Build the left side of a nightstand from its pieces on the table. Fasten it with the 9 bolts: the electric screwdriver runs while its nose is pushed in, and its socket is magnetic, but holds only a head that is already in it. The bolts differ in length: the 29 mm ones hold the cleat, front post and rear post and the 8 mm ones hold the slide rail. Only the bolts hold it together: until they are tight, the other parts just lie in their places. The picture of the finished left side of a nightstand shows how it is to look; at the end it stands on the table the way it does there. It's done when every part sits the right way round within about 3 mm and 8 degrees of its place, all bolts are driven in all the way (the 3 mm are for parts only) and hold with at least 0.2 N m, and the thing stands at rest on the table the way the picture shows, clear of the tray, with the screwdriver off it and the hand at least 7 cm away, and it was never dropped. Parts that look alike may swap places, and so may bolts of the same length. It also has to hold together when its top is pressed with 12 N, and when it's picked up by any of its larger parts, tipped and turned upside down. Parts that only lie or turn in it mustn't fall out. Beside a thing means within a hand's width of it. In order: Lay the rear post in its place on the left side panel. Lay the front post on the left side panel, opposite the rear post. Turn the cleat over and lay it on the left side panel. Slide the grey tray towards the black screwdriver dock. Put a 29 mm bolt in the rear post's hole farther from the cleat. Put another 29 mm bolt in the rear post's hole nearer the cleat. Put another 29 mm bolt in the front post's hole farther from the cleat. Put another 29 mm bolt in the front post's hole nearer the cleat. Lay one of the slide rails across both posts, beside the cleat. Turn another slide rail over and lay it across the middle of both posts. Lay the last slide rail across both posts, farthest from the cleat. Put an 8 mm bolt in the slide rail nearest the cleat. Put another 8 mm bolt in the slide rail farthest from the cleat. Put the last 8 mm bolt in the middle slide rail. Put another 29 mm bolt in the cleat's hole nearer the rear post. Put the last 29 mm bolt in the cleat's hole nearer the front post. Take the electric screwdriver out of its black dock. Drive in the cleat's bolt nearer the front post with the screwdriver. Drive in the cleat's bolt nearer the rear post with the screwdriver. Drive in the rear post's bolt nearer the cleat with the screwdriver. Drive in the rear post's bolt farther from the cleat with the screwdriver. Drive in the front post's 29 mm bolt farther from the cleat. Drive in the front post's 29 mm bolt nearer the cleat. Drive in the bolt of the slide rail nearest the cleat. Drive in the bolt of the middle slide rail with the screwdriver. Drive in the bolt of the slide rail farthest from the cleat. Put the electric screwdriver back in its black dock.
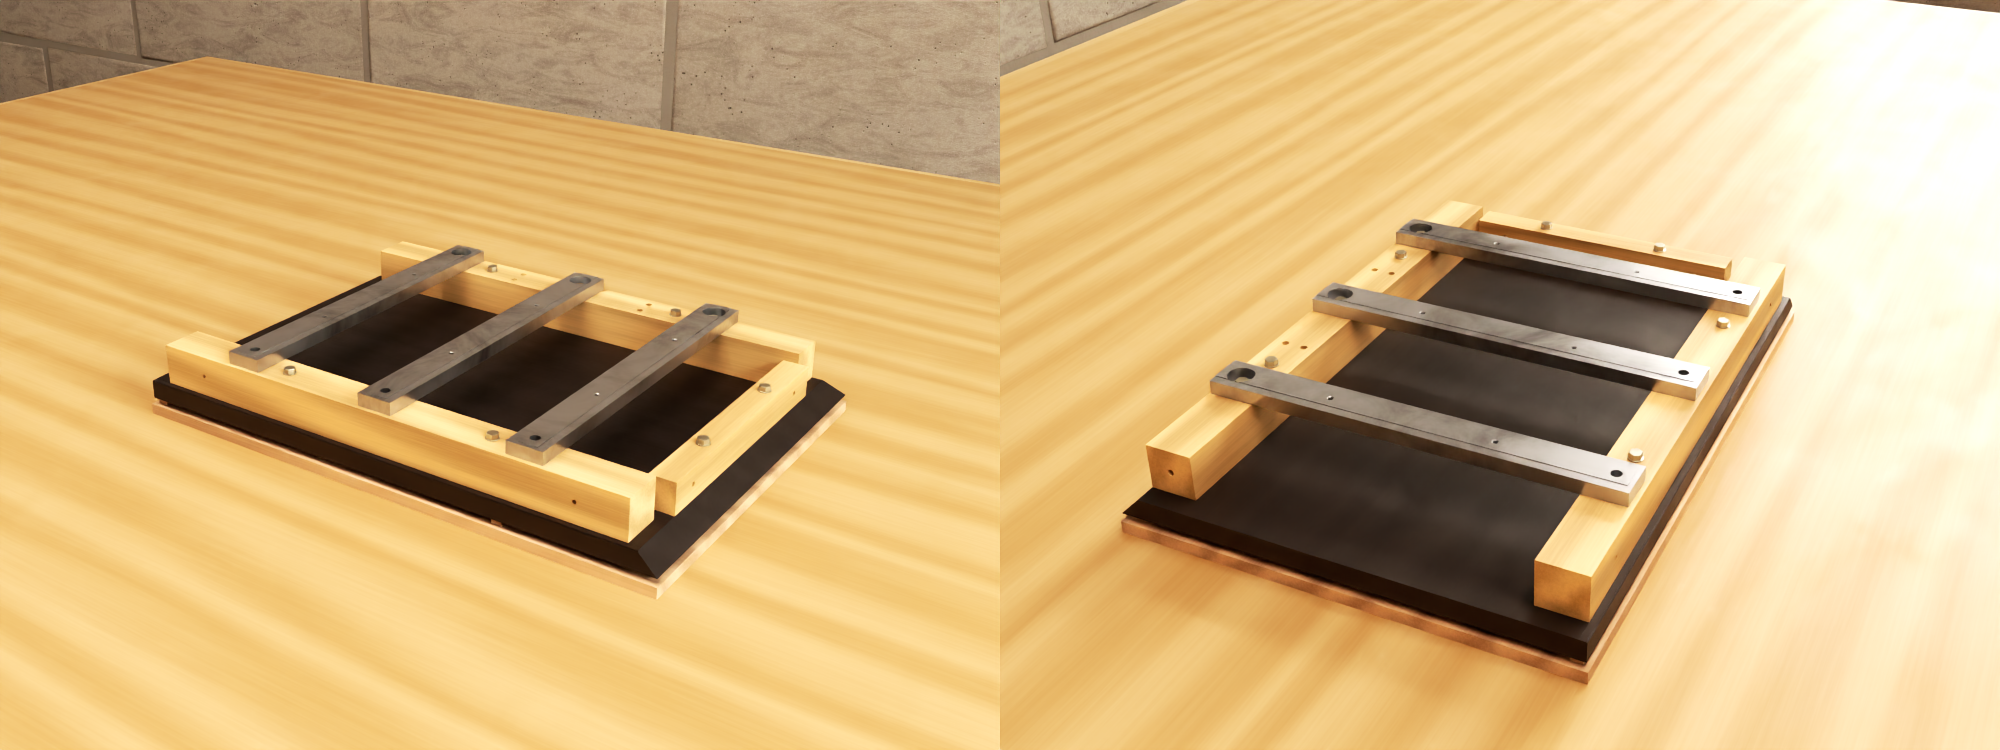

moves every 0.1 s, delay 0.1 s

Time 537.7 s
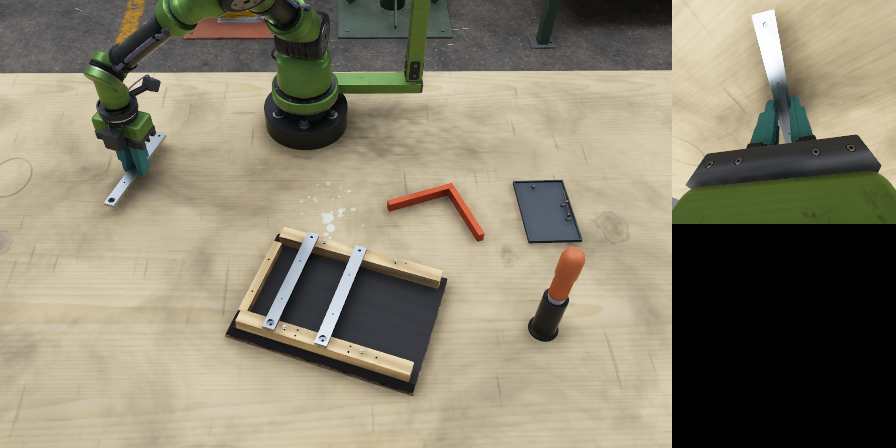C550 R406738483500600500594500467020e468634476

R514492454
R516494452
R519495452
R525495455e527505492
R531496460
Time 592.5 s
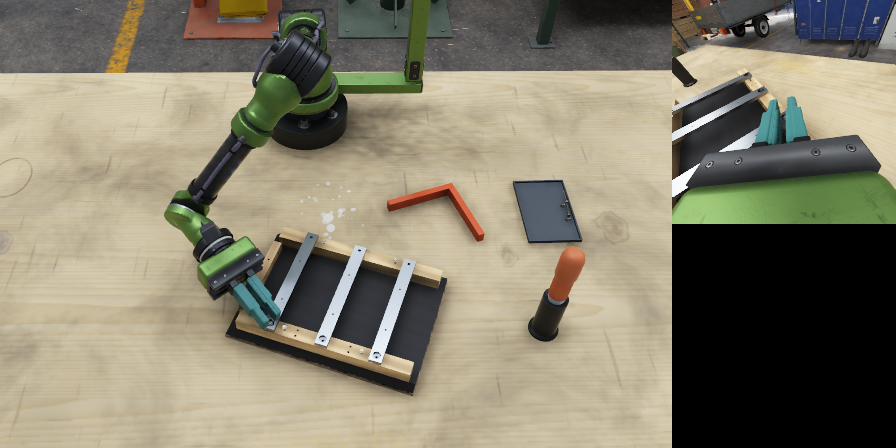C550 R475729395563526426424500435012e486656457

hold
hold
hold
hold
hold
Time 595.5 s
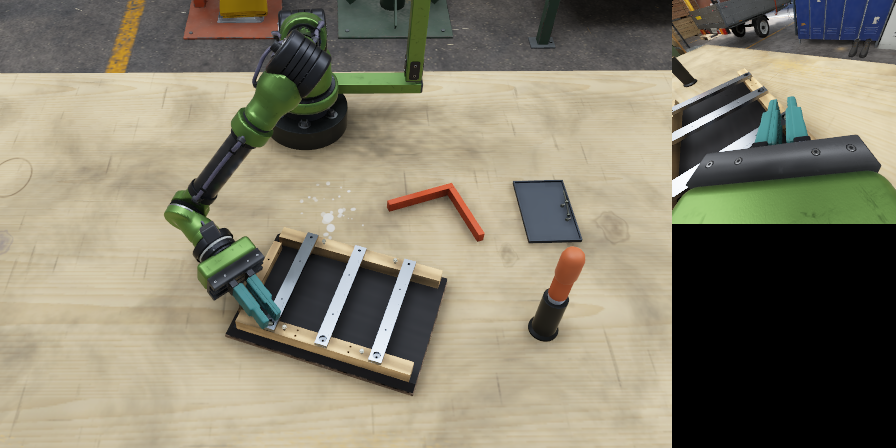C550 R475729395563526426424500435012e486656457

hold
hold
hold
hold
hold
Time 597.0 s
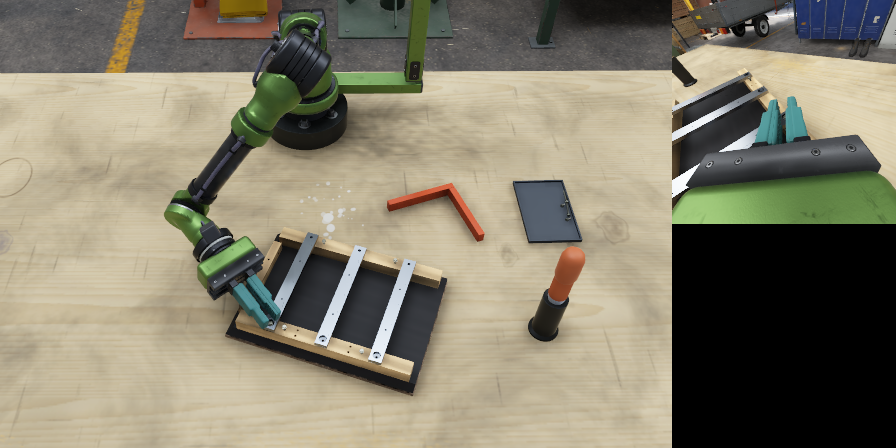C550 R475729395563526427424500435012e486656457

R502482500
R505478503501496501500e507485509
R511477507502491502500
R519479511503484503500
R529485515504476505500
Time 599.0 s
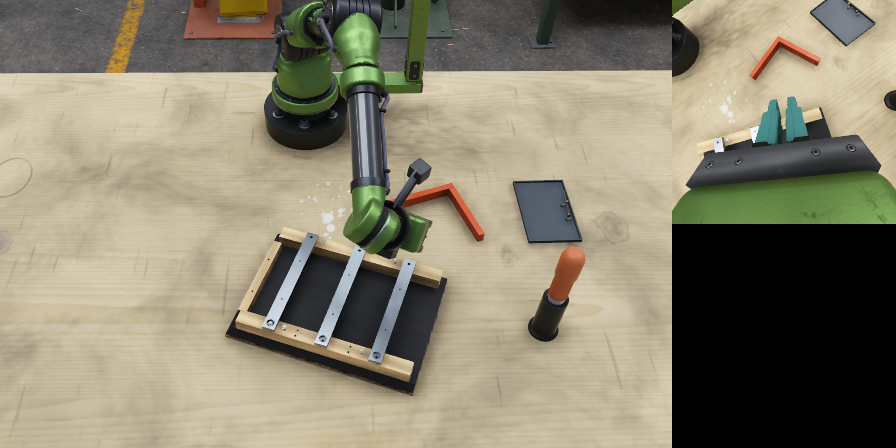C550 R530713430527574561592500460012e505645467

R526501512490464502500
R528502511490464500500
R531503510490464499500
R532504509490464498500
R532505508491464496500
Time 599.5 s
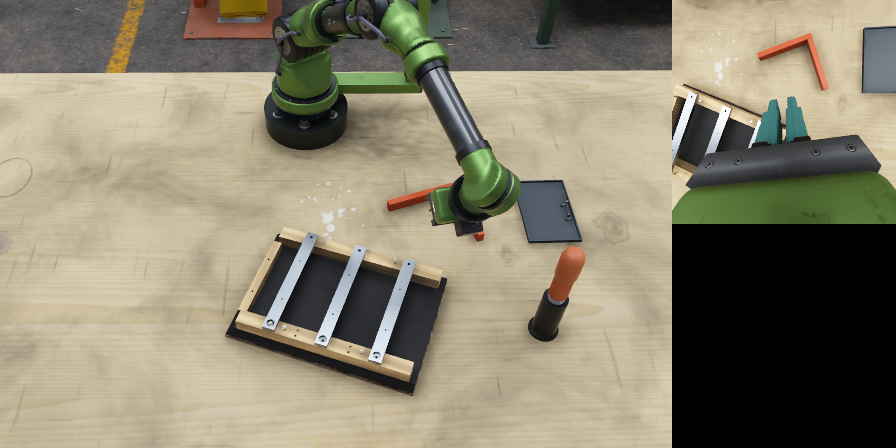C550 R547714436483586547594500533012e520645475

R533505508491464495500
R533505509492464494500
R535505510493465493500
R537508511493465492500
R540511513494464491500
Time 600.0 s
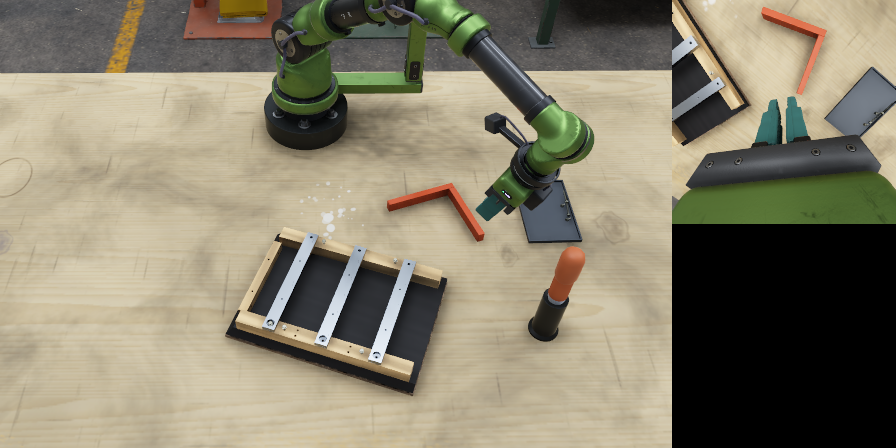C550 R565717441472594518554500584012e528643484

R542515515496464491500
R543518516497464490500
R543520518499464489500
R543519519500464489500
R543519519501464490500
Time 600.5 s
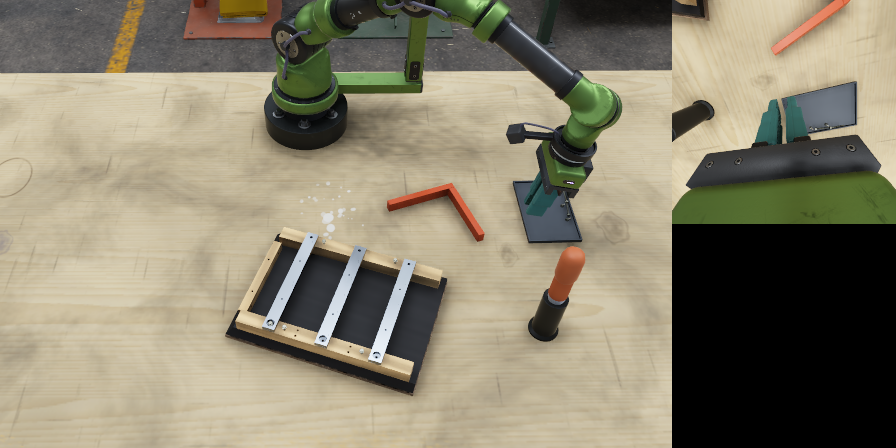C550 R586725449483599500496499600012e533643488

R541518517502466491500
R537516515503470491500
R531513512503476493500
R521509509503484495500
R512506507502491497500
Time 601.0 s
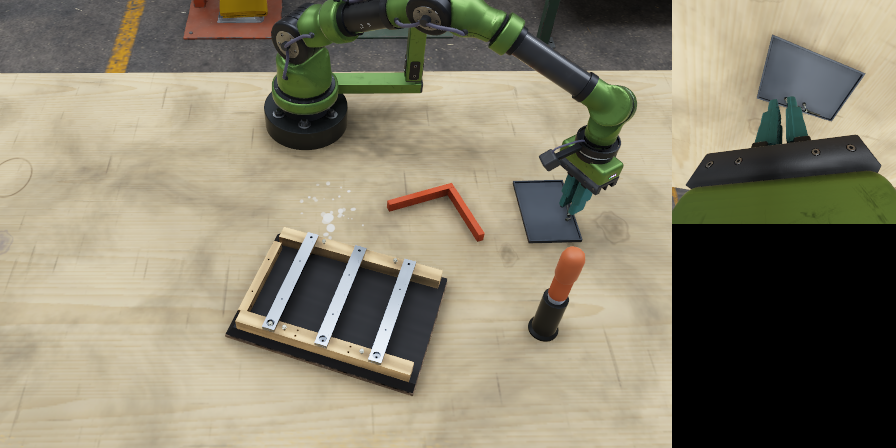C550 R605734457498600499444500583012e538650487

R504502503501496499500
hold
hold
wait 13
R500501500
R498503499500501500500
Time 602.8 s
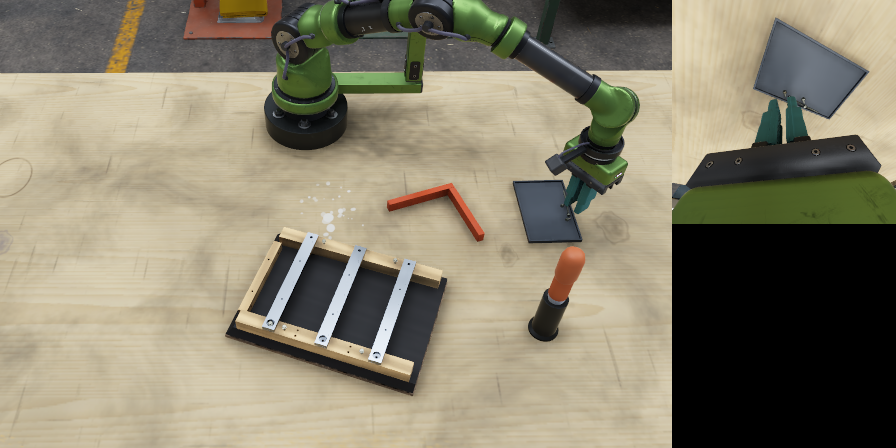C550 R607735459500600501440500580012e539652487

R496507498500502500500
R493512496500503500500
R491516495500503500500
R491515494500503500500
R493513496500502500500
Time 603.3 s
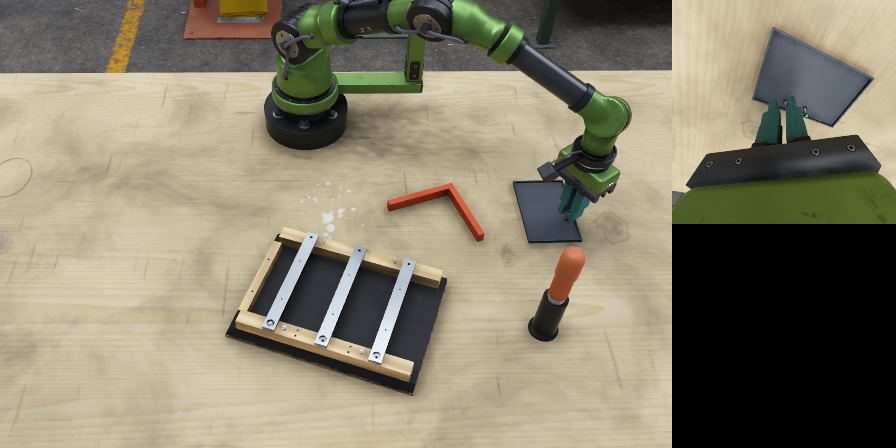C550 R604739457500600501443499582012e538652485

R496509498
R499506500500501500500
R500504500
R500503501
R500502500
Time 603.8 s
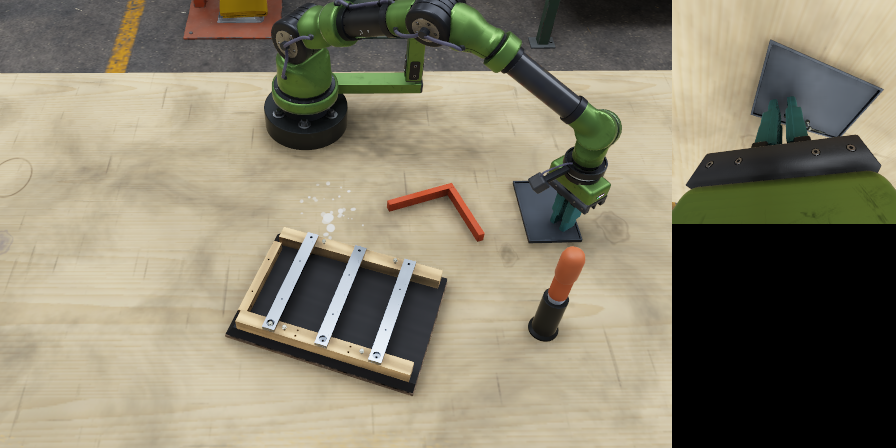C550 R602744456500600501445499584012e538653484

R500502500
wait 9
R500501500500500500488
hold
hold
hold
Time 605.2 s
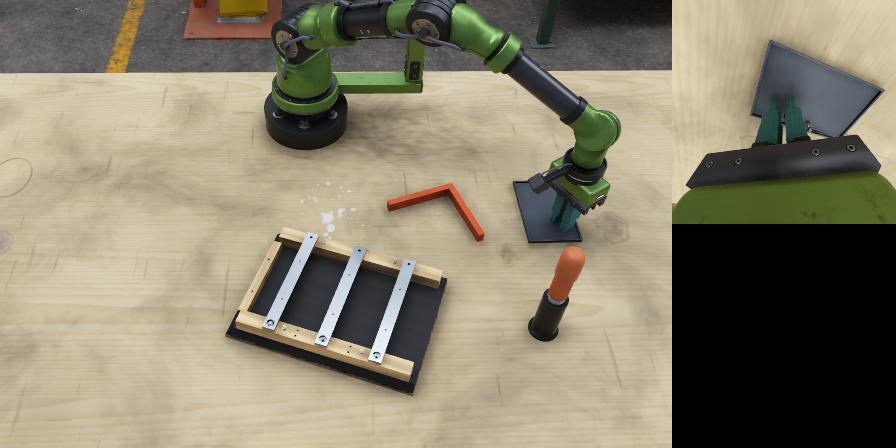C550 R602744456500600500445500584011e538653484

hold
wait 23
R499499501
R498495500
R494490494498499502500
R488487488497499504500
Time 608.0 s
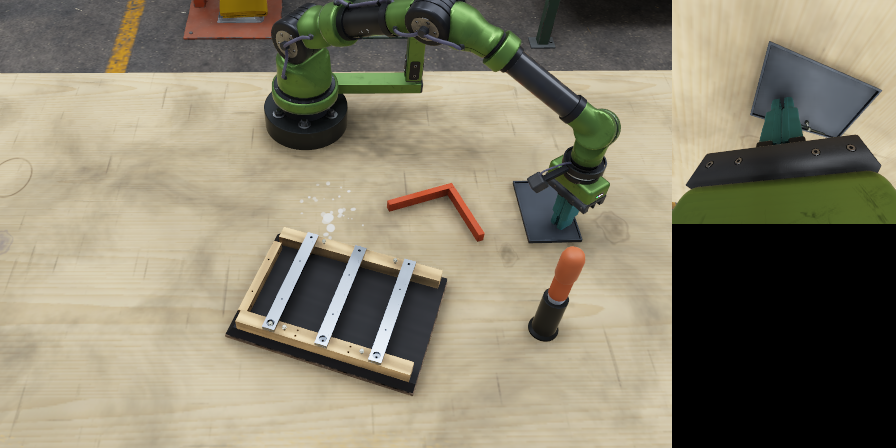C550 R601742455499600499445500583005e537652484

R479487481495499507500
R469488473494499510500
R462490468492499512500
R458493464491499513500
R457493463490498514500
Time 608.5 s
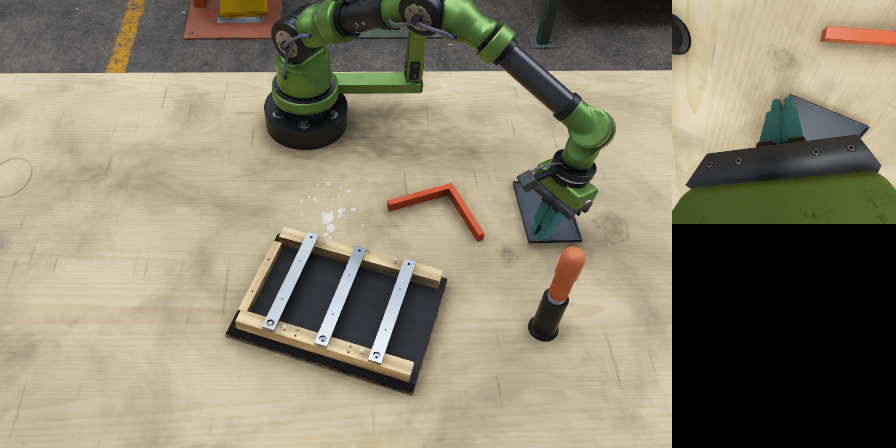C550 R584737441481597487443500582005e535648485

R456493462490498514500
R456492463490498514500
R456492464490498515500
R456490464490498515500
R457489464489498514500
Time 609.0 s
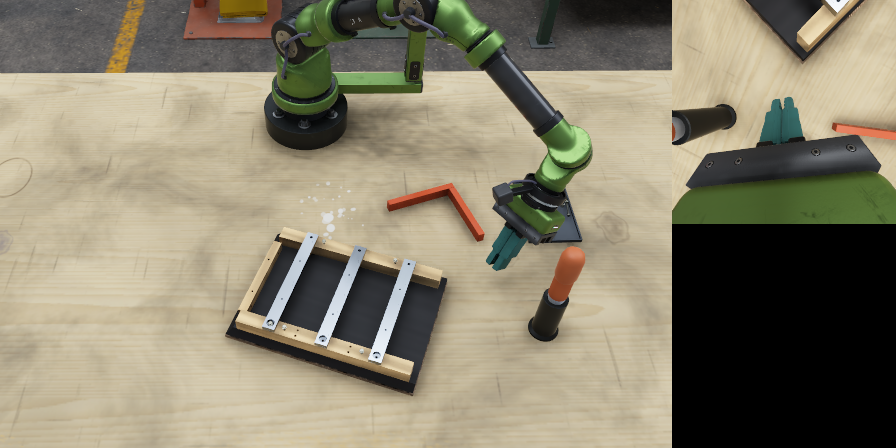C550 R561732421458585469440499580005e533647484

R458491466489498513500
R460493467489498513500
R459492467490498514500
R458490466490498513500
R458490465489498513500
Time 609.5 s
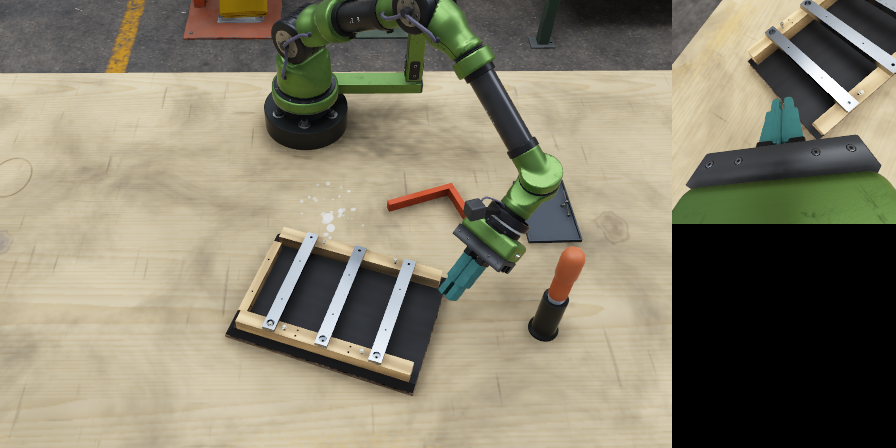C550 R541728404442567454437500578005e533648483

R460491465490499512500
R464492469491499511500
R468493473492498509500
R477495481494499507500
R485497489496499505500
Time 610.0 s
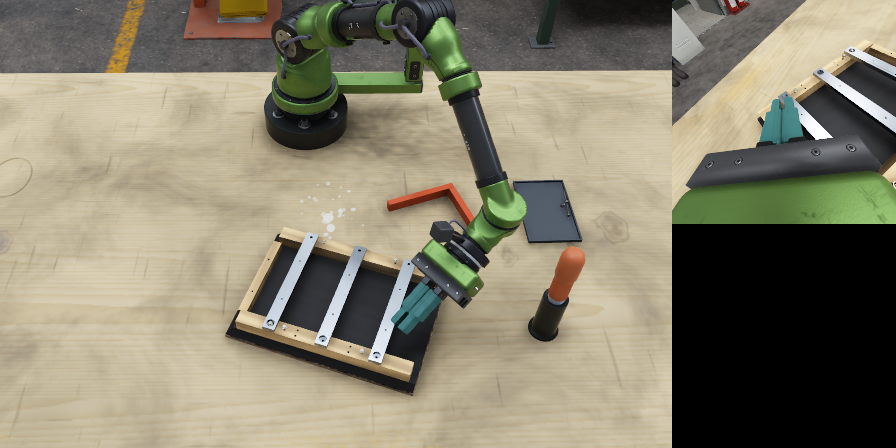C550 R521724387432546442435500576005e533653478

R493498495
hold
hold
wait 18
R498501498
R496503496
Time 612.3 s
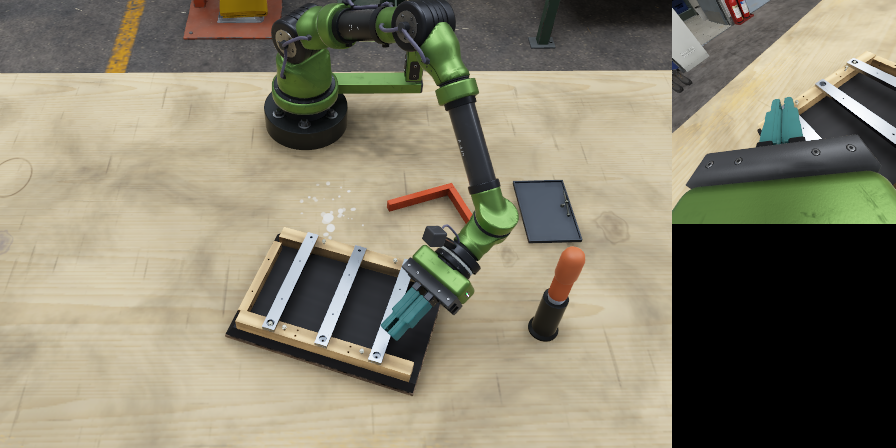C550 R519723386432543441435500576005e533653478

R492505493
R489506491
R489506490
R491506491
R493506494
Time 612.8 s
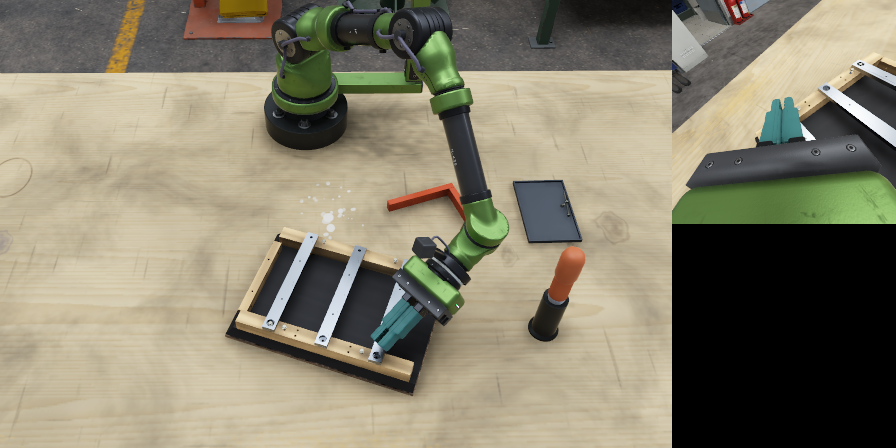C550 R515726382432543441435500576005e531656474

R496506497
R499505499
R499505500
R499505500
R499504500
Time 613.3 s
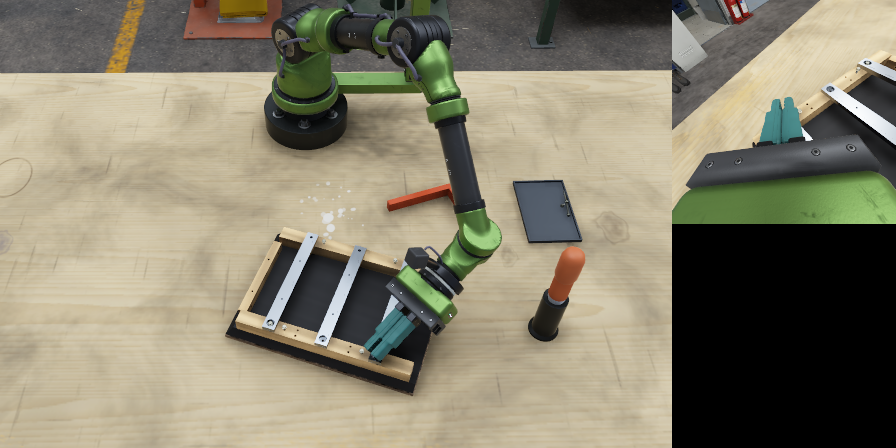C550 R513729380432543441435500576005e531658473

R500503500
hold
hold
hold
hold
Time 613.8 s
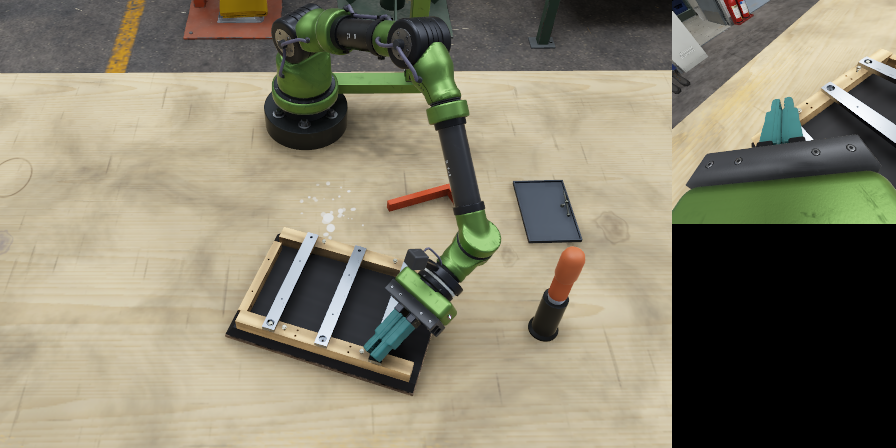C550 R513729380432543441435500576005e531658473

hold
hold
hold
hold
hold
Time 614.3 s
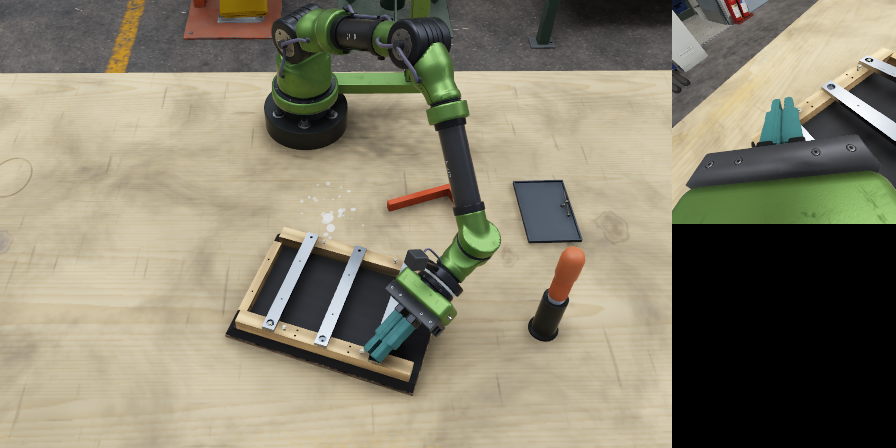C550 R513730380432543441435500576005e531658473

hold
hold
hold
hold
hold
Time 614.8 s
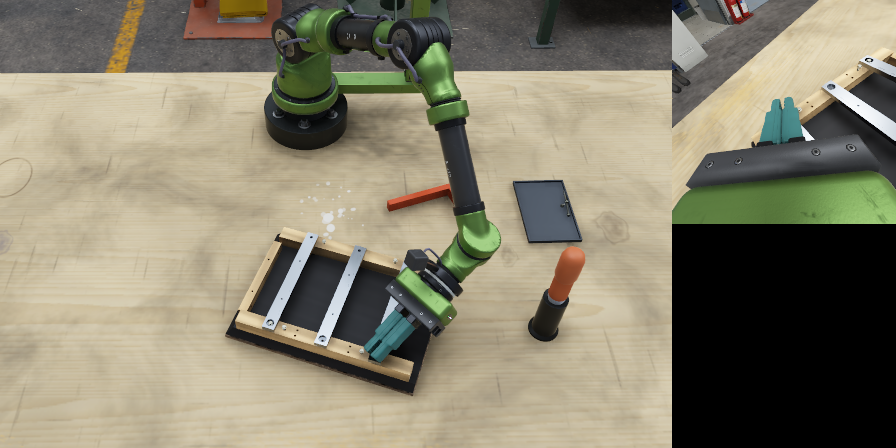C550 R513730380432543441435500576005e531658473

hold
hold
hold
hold
hold
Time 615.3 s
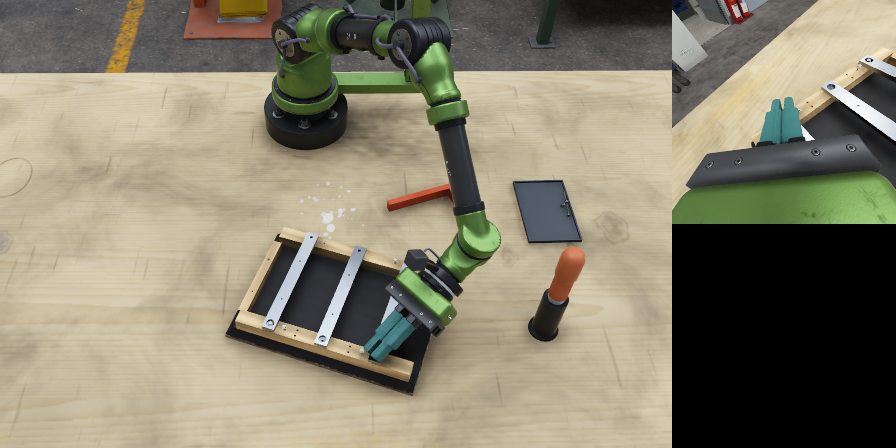C550 R513730380432543441435500576005e531658473

R499501500500500500515
R499501500500500500507
hold
hold
hold
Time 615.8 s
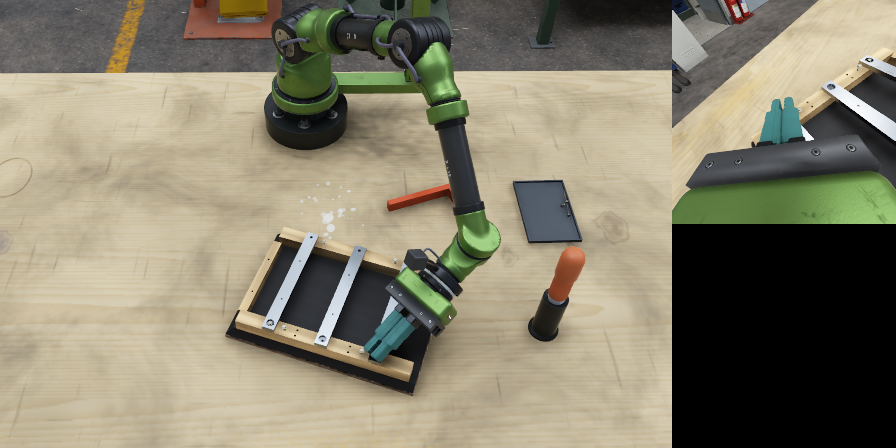C550 R513730380432543441435500576006e531658473

hold
hold
hold
hold
hold
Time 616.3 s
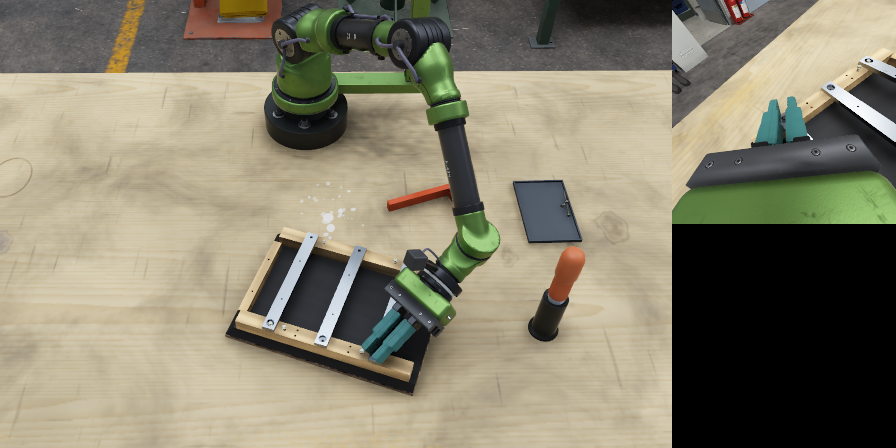C550 R513730380432543441435500576012e531658473

hold
hold
hold
hold
hold
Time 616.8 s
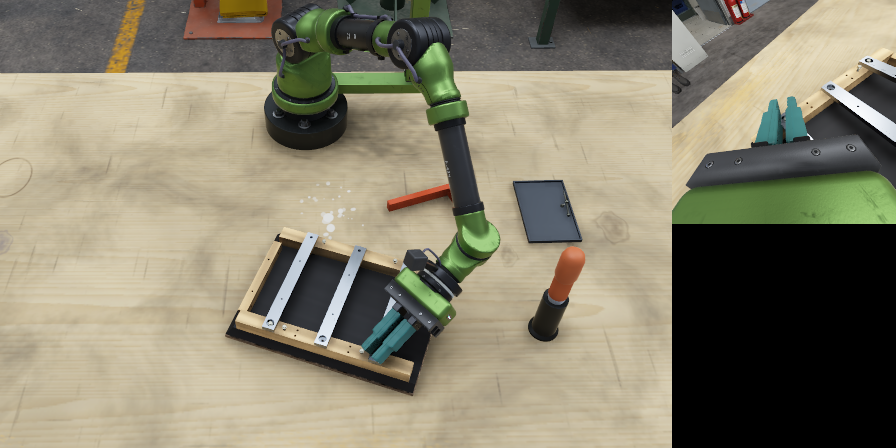C550 R513730380432543441435500576012e531658473

hold
hold
hold
hold
hold
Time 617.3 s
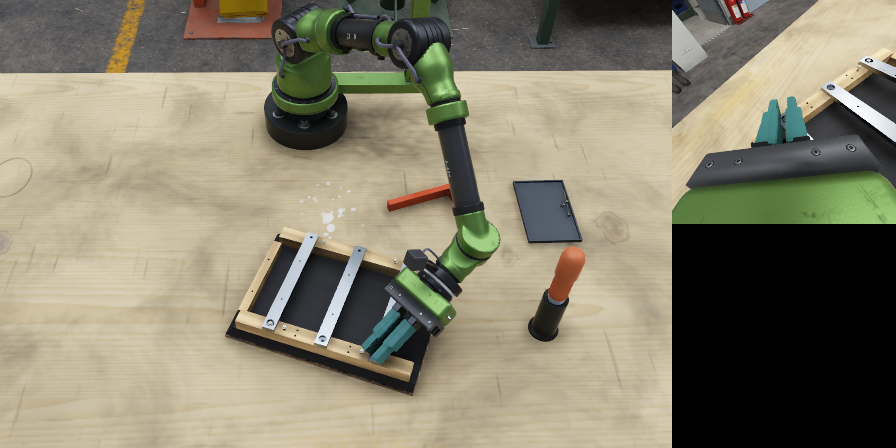C550 R513730380432543441435500576012e531658473

hold
hold
hold
hold
hold
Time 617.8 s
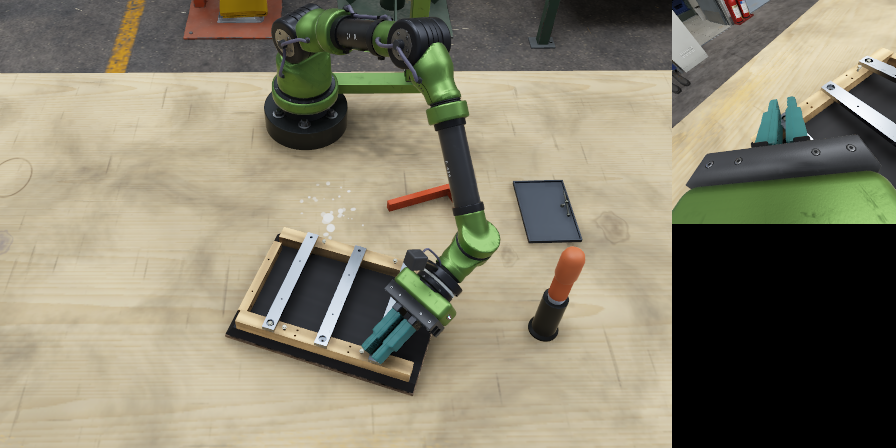C550 R513730380432543441435500576012e531658473

hold
hold
hold
hold
hold
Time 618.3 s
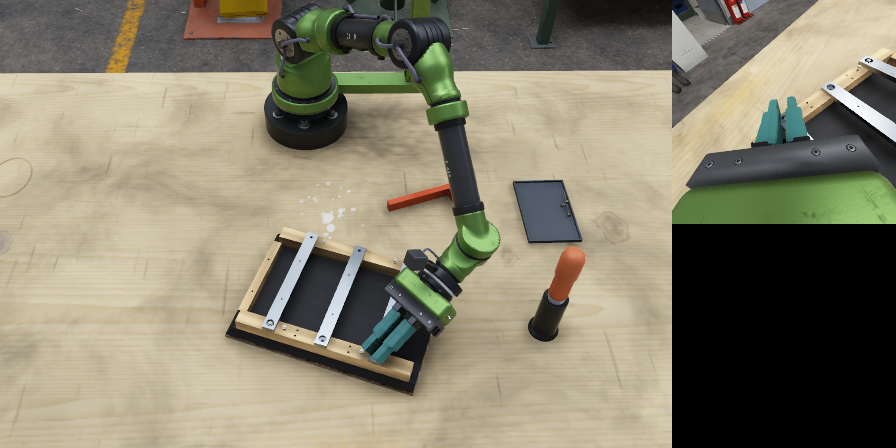C550 R513730380432543441435500576012e531658473

hold
hold
hold
hold
hold
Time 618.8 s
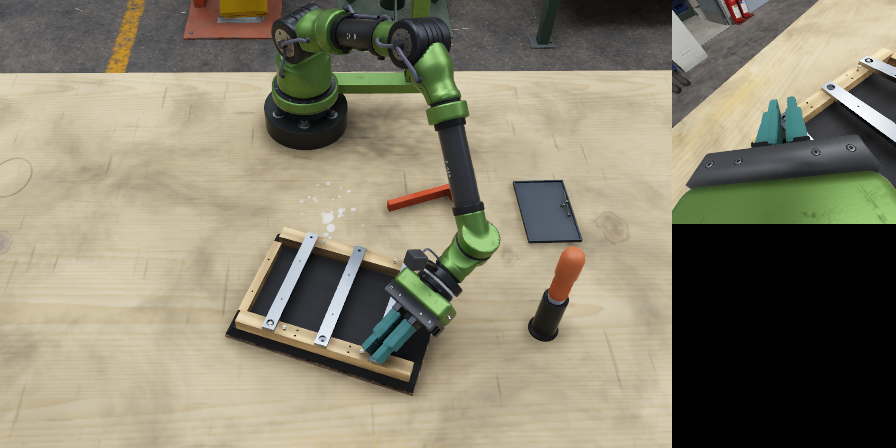C550 R513730380432543441435500576012e531658473

hold
hold
hold
hold
hold
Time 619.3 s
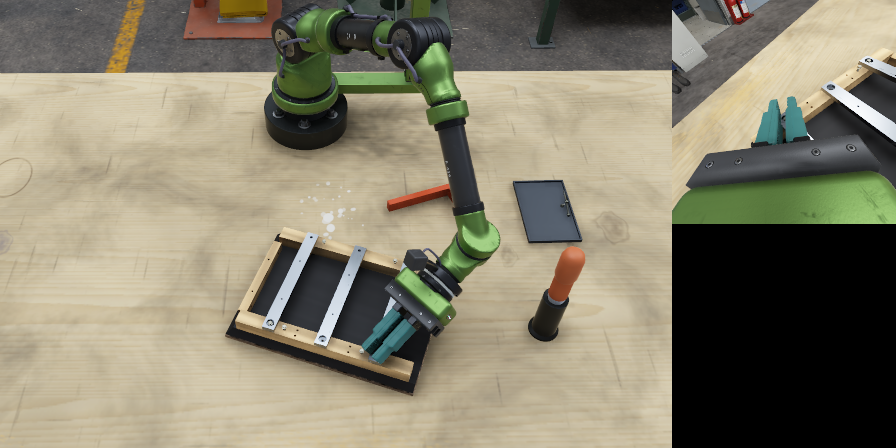C550 R513730380432543441435500576012e531658473

hold
hold
hold
hold
hold
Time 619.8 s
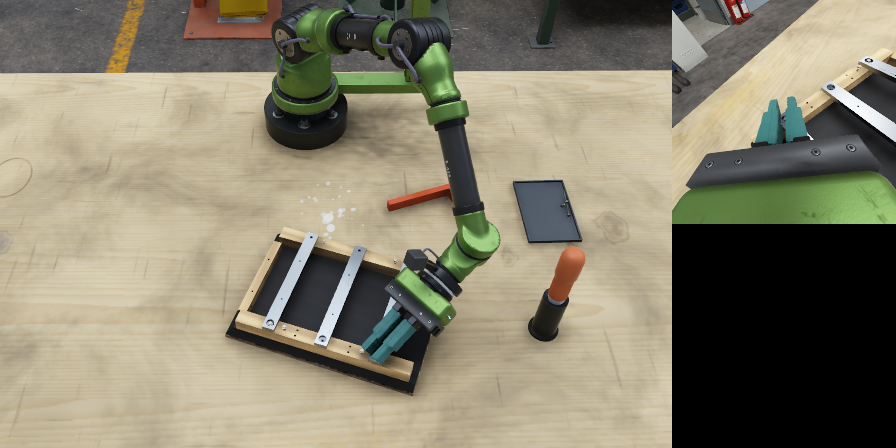C550 R513730380432543441435500576012e531658473

hold
hold
hold
hold
hold
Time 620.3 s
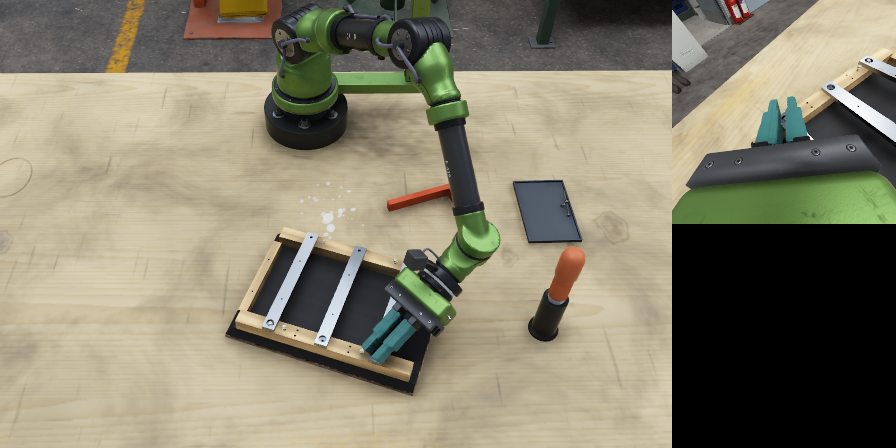C550 R513730380432543441435500576012e531658473

hold
hold
hold
hold
hold
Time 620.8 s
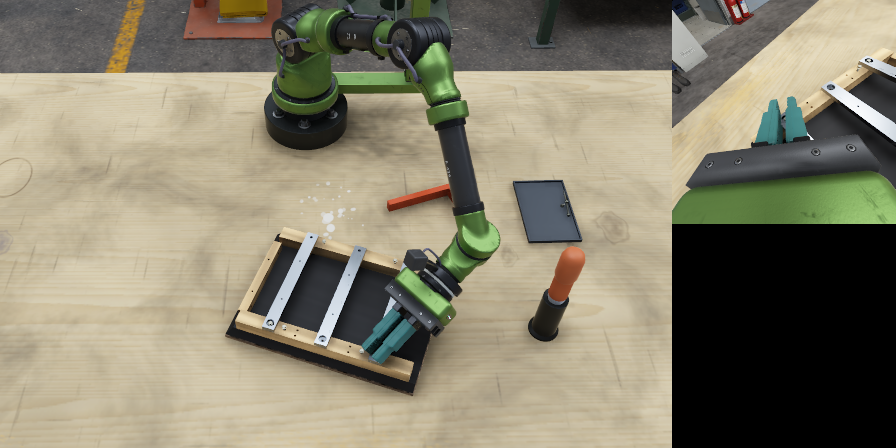C550 R513730380432543441435500576012e531658473

hold
hold
hold
hold
hold
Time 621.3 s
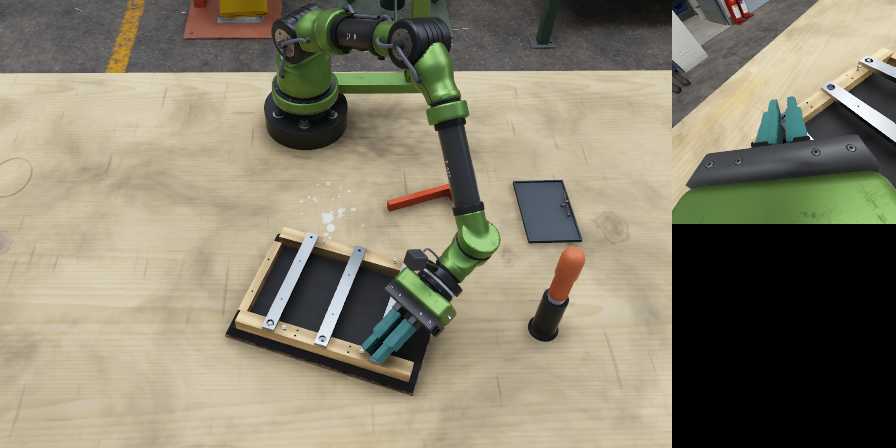C550 R513730380432543441435500576012e531658473

hold
hold
hold
hold
hold
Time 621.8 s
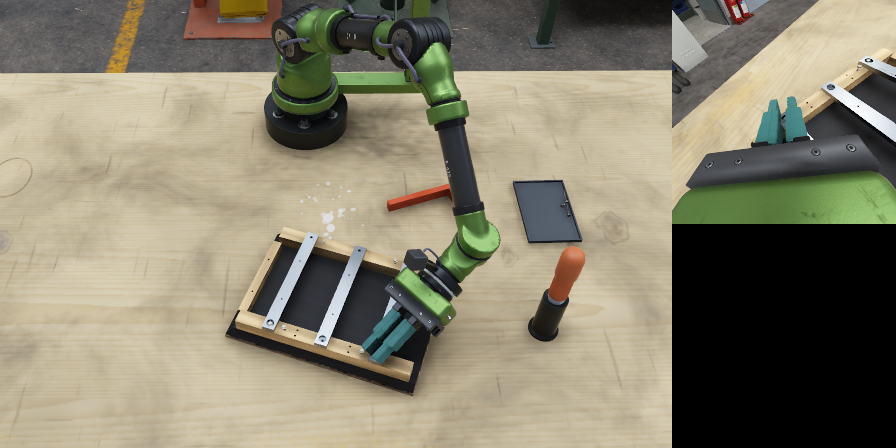C550 R513730380432543441435500576012e531658473

hold
hold
hold
hold
hold
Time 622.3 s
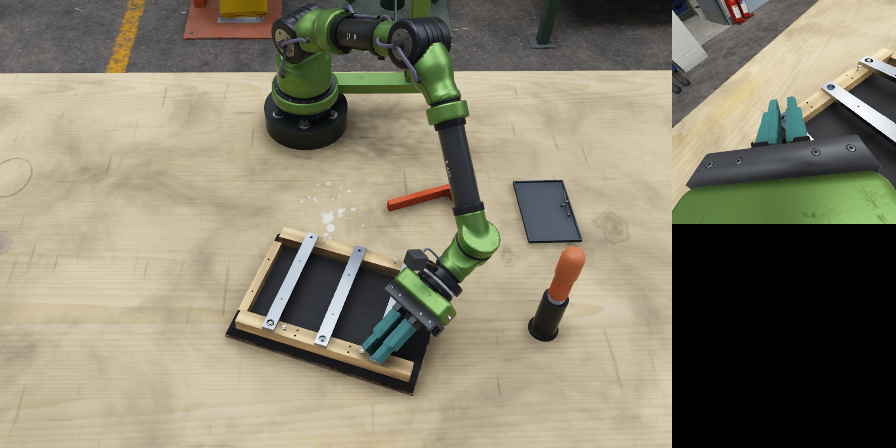C550 R513730380432543441435500576012e531658473

hold
hold
hold
hold
hold
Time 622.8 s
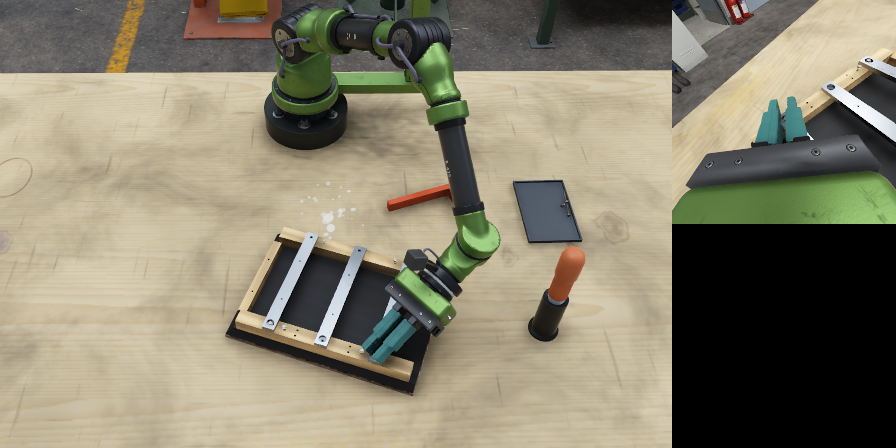C550 R513730380432543441435500576012e531658473

hold
hold
hold
hold
hold
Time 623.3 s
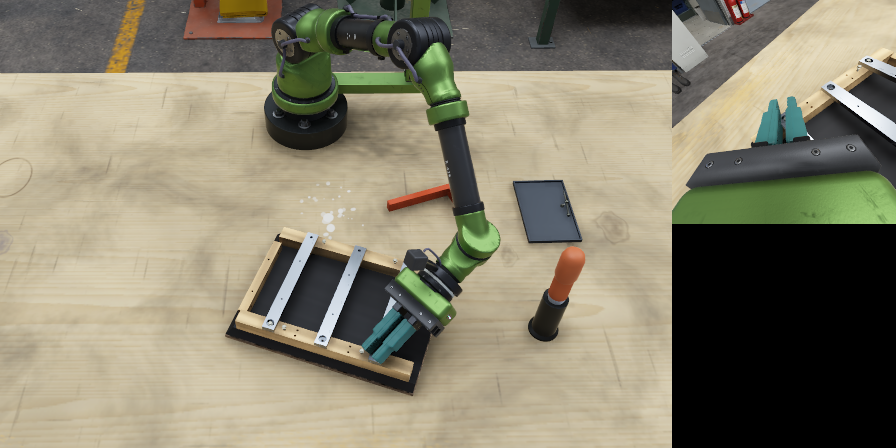C550 R513730380432543441435500576012e531658473

hold
hold
hold
hold
hold
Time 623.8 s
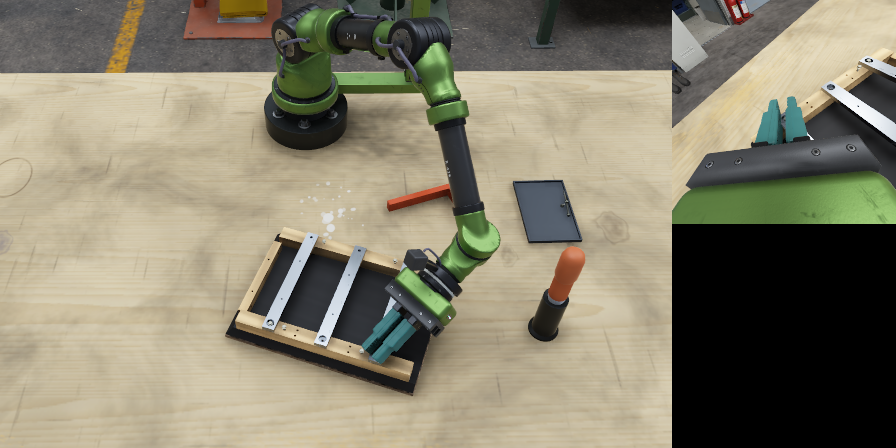C550 R513730380432543441435500576012e531658473

hold
hold
hold
hold
hold
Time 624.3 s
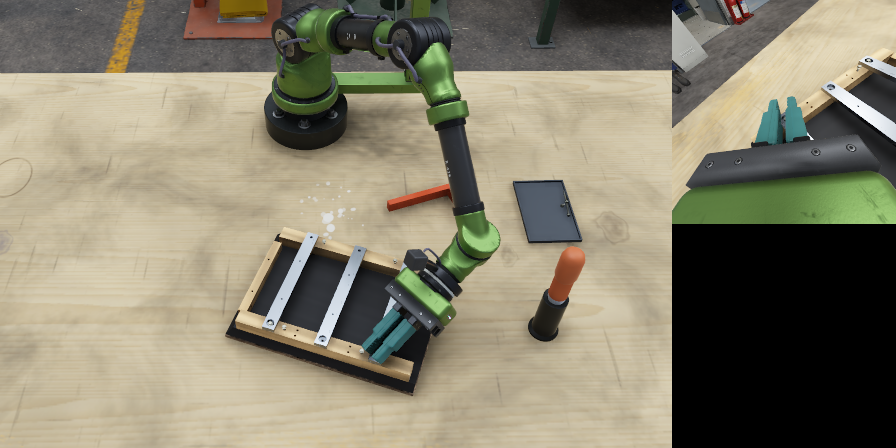C550 R513730380432543441435500576012e531658473

hold
hold
hold
hold
hold
